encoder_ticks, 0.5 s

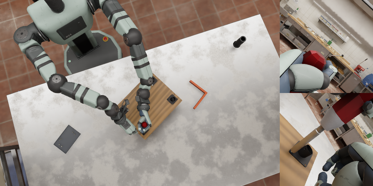R joints 100 2 71 45 43 11 -52, 734 -22 167, 23 3 -97, 96 14 23, 0, tips 15 31 90, 15 48 92, 5 36 62, -8 34 55. L joints 101 4 25 47 -34 23 51, 766 -9 301, 34 -94 10, -94 -34 -6, 0, tips 30 -55 85, 16 -29 61, 4 -28 60, -8 -25 56. Torso joints 668. Base. Camera 752 14 1418, -13 8 -99, 55 84 0
3187,2068,2851,2559,2541,2172,1462,0,15,31,90,15,48,92,5,36,62,-8,34,55,3200,2090,2327,2578,1659,2307,2626,0,30,-55,85,16,-29,61,4,-28,60,-8,-25,56,668,0,0,2048

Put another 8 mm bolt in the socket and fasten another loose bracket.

3185,2064,2850,2551,2540,2168,1459,0,15,30,90,15,47,92,5,36,63,-8,34,55,3181,2086,2324,2556,1655,2303,2626,0,29,-61,81,17,-38,45,5,-38,49,-8,-35,44,668,0,0,2048
